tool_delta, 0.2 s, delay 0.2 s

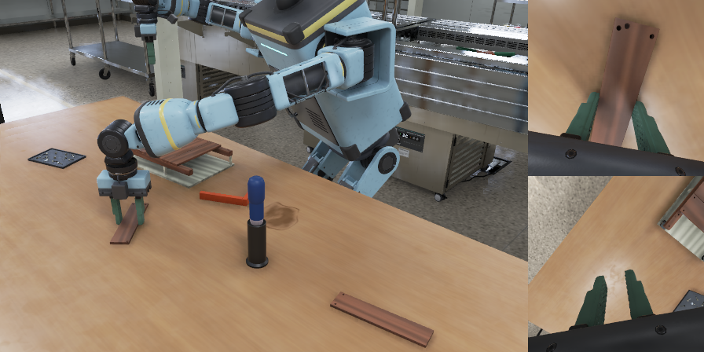R -381 367 1641, 0 100 0, 18 0 -98, 24. L -326 606 998, 0 100 0, 100 0 -3, 42. Base. Camera 619, 0 44 90, 100 0 0

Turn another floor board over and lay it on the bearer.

R500527502486511502506 L507499463501503501492 B500500500
